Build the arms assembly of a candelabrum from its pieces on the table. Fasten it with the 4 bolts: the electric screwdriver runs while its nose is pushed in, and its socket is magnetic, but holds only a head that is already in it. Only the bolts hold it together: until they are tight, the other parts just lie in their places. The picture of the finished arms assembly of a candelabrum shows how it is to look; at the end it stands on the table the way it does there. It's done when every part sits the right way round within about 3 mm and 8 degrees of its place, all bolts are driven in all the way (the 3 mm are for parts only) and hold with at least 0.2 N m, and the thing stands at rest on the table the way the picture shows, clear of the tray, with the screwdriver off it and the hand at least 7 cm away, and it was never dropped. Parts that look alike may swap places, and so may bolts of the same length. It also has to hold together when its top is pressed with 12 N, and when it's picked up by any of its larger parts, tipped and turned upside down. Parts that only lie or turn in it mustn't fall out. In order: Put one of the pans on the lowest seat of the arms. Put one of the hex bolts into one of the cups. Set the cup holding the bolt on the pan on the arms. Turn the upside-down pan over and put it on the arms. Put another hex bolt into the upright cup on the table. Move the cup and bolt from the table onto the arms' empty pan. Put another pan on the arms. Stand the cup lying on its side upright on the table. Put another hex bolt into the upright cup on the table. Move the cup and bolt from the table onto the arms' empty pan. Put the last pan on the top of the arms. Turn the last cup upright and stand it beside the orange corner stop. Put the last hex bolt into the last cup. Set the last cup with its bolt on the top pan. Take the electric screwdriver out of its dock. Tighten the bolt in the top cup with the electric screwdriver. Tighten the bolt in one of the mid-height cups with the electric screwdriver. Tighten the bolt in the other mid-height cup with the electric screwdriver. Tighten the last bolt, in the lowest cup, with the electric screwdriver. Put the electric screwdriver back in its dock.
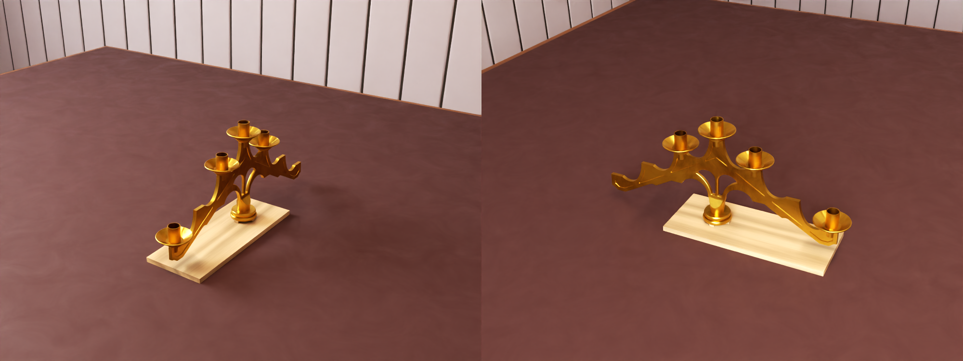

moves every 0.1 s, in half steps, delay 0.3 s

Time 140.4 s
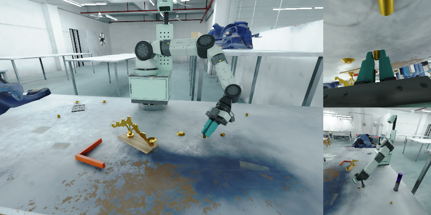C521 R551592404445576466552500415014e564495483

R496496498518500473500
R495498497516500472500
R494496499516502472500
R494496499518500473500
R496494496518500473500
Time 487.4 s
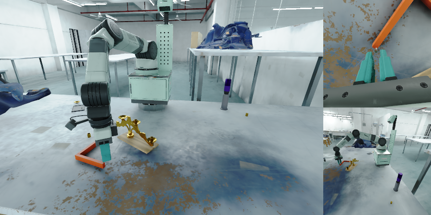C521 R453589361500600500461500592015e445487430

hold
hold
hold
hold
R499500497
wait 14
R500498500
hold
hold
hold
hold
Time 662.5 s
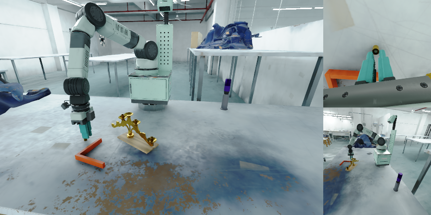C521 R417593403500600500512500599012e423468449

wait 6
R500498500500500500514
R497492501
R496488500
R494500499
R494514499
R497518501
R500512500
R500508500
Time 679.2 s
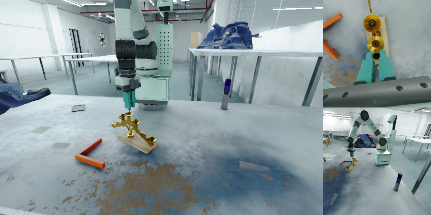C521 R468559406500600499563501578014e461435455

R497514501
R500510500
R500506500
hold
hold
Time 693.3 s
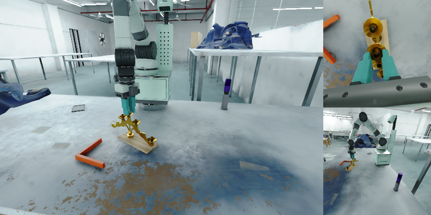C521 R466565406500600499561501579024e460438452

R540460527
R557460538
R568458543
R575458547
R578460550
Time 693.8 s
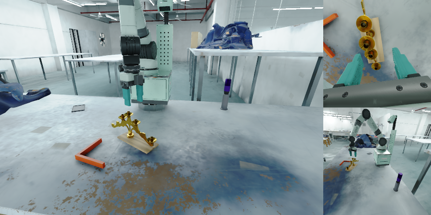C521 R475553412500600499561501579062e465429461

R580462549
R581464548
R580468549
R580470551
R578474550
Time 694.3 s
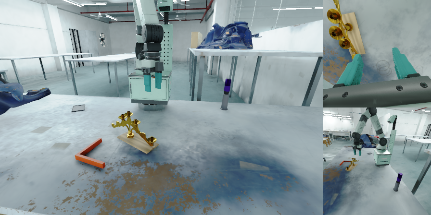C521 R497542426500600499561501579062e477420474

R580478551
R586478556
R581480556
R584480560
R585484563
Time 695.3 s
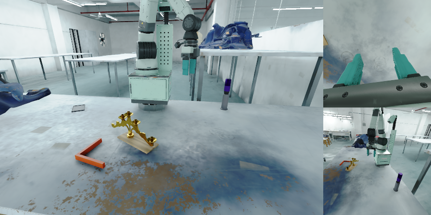C521 R541530458499600499561501579062e492416490

R584504556
R586508552
R587510550
R586510548
R586510548
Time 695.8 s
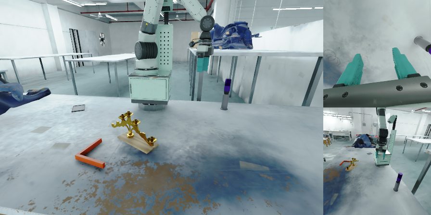C521 R564530474499600499561501579062e504419488

R588510548
R588510547
R587514546
R580516542
R569516537
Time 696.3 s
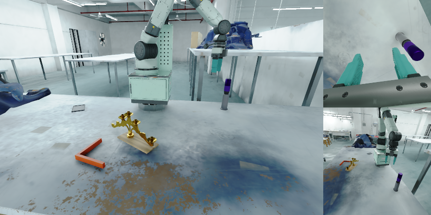C521 R589533487499600499561501579062e522428486

R562512533
R552512526
R540516522
R526518515
R509514504
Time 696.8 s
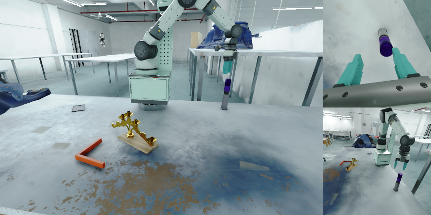C521 R607537497499600499561501579062e537438488

R502510501
R500508500
hold
R500502500
hold
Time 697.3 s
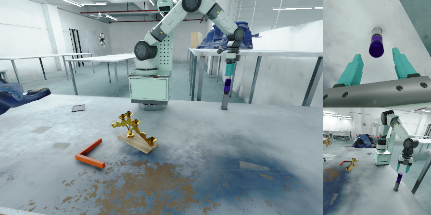C521 R610541499499600499561501579062e541441489

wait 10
R500504500
R501512498
R499522497
R499532497
R498542499
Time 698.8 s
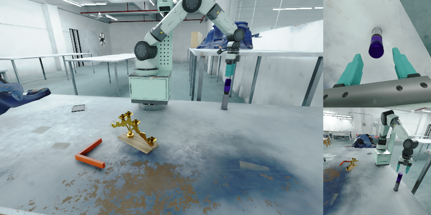C521 R610542499500600499561501579062e541442489

R498552499
R500554500501500498500
R500550500
R500544500
R500538500
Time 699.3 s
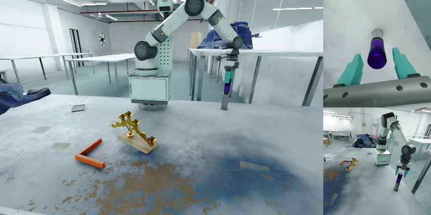C521 R610554499500600500561500579062e546447488

R500528500
R500518500
R500510500
R501506498
R500506500
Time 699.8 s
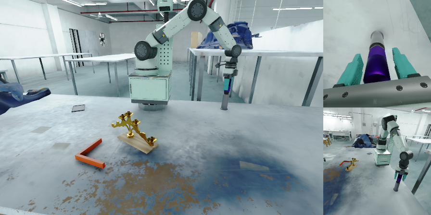C521 R610563499500600500561500579062e549451488

hold
R500500500502500501460
R500500500500500500460
R500500500500500500460
R500500500500500500460
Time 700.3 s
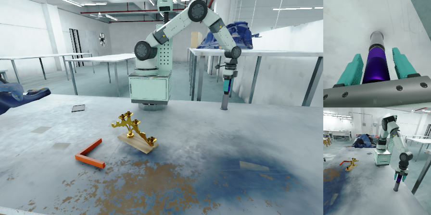C521 R610564499500600500561500579062e549452488

R500500500500500500490
R500500500500500500490
R500500500500500500490
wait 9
Re504492529
hold
hold
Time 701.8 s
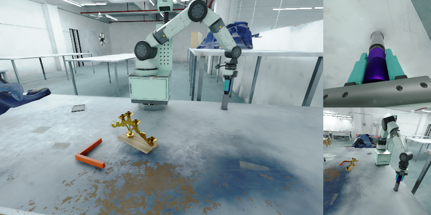C521 R610564499500600500561500579036e550452488

hold
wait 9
R500496500
R500486500
R500472500
R501456498
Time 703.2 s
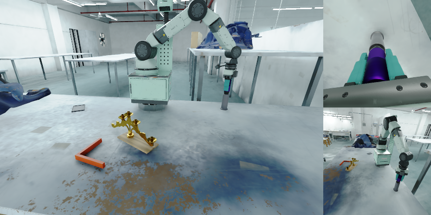C521 R610564499500600500561500579036e550451491

R501442498
R501430498
R499420497
R499412497500498500500
R495404497500496500500
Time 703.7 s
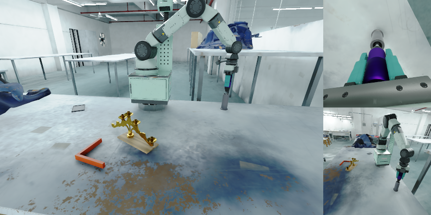C521 R610554498500600500561500580036e545444492

R477406488500492500500
R454416477500488500500
R434434467500488500500
R422454459499488502500
R415466455501486503500
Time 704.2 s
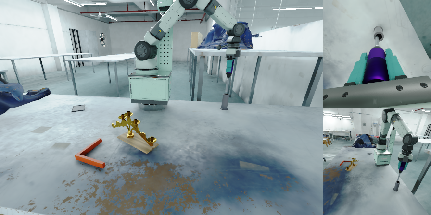C521 R606529496500600500557500582036e531432492

R413472454502484501500
R413474454500484500500
R413476454499482502500
R414476452499482502500
R413476450500482500500
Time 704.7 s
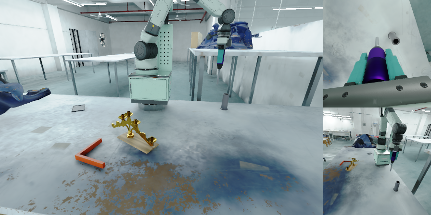C521 R584518484500600500545499589036e510420492

R414476448500480500500
R416478449499480502500
R415482446499480502500
R416486440500480500500
R420488435500480500500
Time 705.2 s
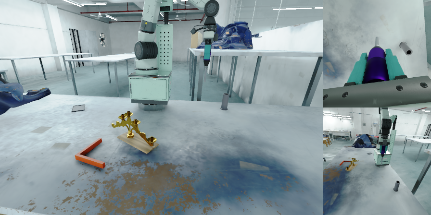C521 R560512471500600500528500596036e493414499

R424488433499480502500
R424490433499478502500
R422492436500478500500
R417496438500480500500
R414500439500480500500
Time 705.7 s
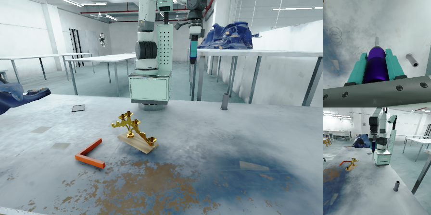C521 R538509454500600500510500600036e485412504

R414502439499480502500
R417504443497482501500
R415508446498482499500
R412512447500482500500
R412516447499482502500
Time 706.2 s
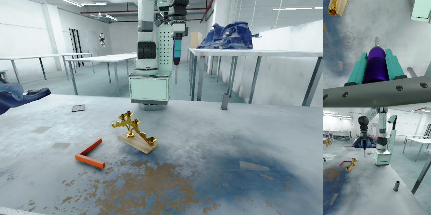C521 R515509437500600500490500600036e482412501

R411522446499482502500
R414522448500484500500
R414522448500486500500
R424522455499488502500
R430520461499490502500
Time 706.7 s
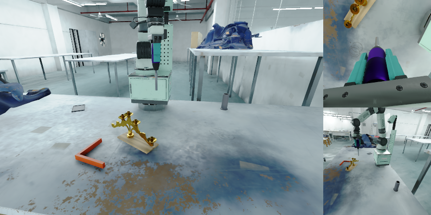C521 R491514422501600500473500596036e479414490

R440516468500492500500
R449514472498494499500
R455510478498496499500
R469506482500496500500
R483506489
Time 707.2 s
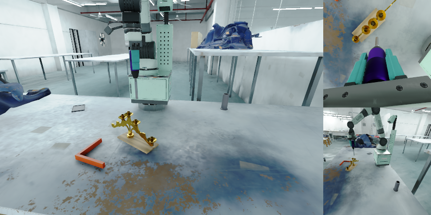C521 R471520411501600501464500593036e473418480

R492506494
R496506498
R498506499
hold
hold
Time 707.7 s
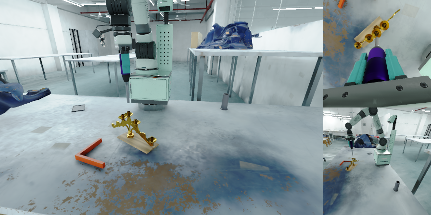C521 R465522408501600500462500592036e471420476

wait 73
R501508498
R499518497
R499526497
R500528496
R501524498
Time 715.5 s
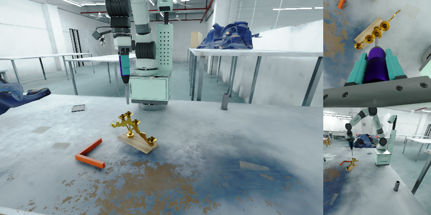C521 R465525408501600500462500592036e471420474

R500514500
R500508500
R500506500
hold
hold
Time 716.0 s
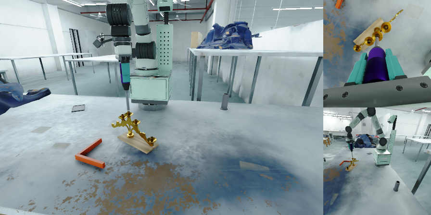C521 R465531407501600500462500592036e471422471

hold
hold
Re490500502
hold
hold
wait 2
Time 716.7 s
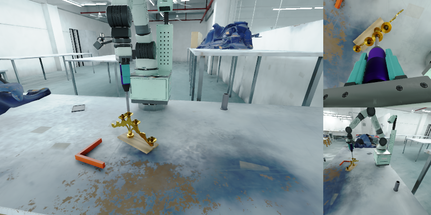C521 R465532407501600500462500592036e469422471

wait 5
R500500500
R500502500
R500504500
hold
R497504501
R499504502
R502506501
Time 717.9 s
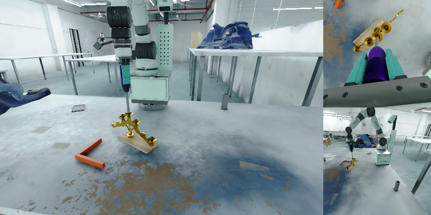C521 R465532407501600500462500592036e469423471

R500506500
hold
R500506500
R502506501
hold
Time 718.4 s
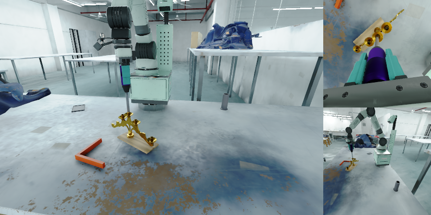C521 R465532407501600500462500592036e469423470

hold
hold
hold
Re483500503
hold
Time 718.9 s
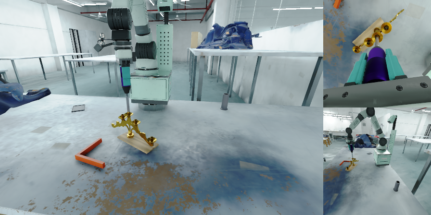C521 R465534407501600500462500592036e469423470

hold
hold
hold
hold
hold
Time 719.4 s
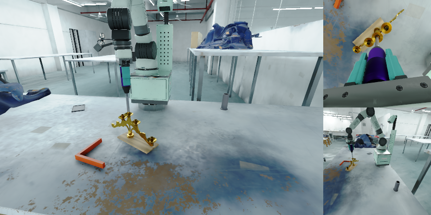C521 R465534407501600500462500592036e467423470

hold
hold
R499498502
hold
hold
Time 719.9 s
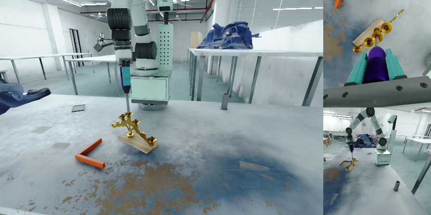C521 R465534407501600500462500592036e467423470

R500500500
R500502500
R500504500
R500504500
hold
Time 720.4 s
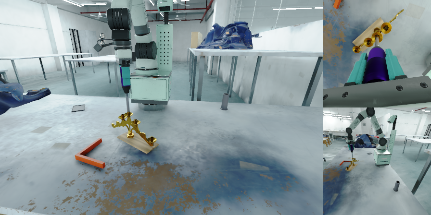C521 R465534407501600500462500592036e467423470

R500506500
R500508500
hold
R497506501
hold
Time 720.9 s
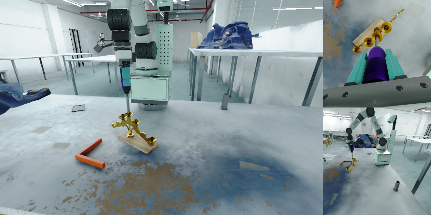C521 R465534407502600500462500592036e467423470

hold
hold
hold
hold
hold
